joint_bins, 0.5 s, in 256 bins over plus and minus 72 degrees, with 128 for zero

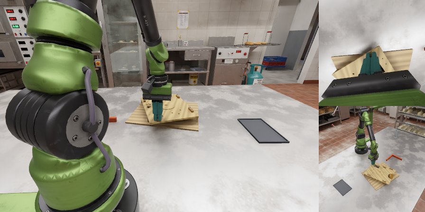R joints 26 20 4 124 -15 45 -22, 300 -129 48, -4 1 -100, 18 98 0, 5. Camera -174 -122 314, 90 -2 -43, -3 -100 -1

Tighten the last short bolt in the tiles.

123 128 123 128 133 128 150 1
